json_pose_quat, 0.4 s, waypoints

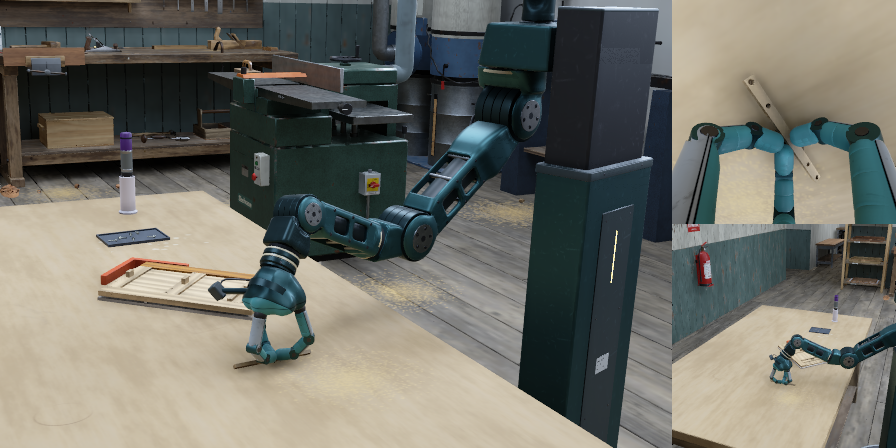R 83 601 1, -3 1 -100, 26 -97 -2, 6, tips 0 -10 132, 14 8 137, -7 4 131. Base. Camera -925 1497 593, 68 -69 -26, -71 -71 3
{"arm": {"position": [0.083, 0.601, 0.001], "rotation": [0.007, -0.991, -0.130, 0.015], "gripper": 0.006, "thumb": [0.000, -0.010, 0.132], "index": [0.014, 0.008, 0.137], "middle": [-0.007, 0.004, 0.131]}, "base": [0.000, 0.000, 0.000]}

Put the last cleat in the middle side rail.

{"arm": {"position": [0.093, 0.600, -0.003], "rotation": [0.031, -0.988, -0.130, 0.075], "gripper": 0.000, "thumb": [0.000, -0.010, 0.133], "index": [0.006, 0.003, 0.130], "middle": [-0.006, 0.004, 0.131]}, "base": [0.000, 0.000, 0.001]}
